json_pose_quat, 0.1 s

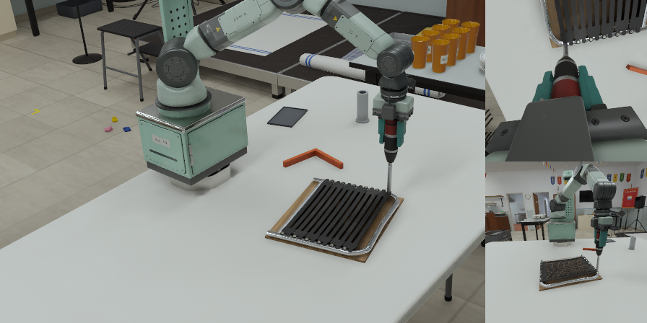R 541 211 186, -1 0 -100, -97 -23 1, 37. Camera 1361 -1194 1006, -62 63 -47, 74 67 -8
{"arm": {"position": [0.541, 0.211, 0.186], "rotation": [0.006, 0.783, -0.622, -0.004], "gripper": 0.037}}

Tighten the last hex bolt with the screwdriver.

{"arm": {"position": [0.541, 0.211, 0.183], "gripper": 0.000}}
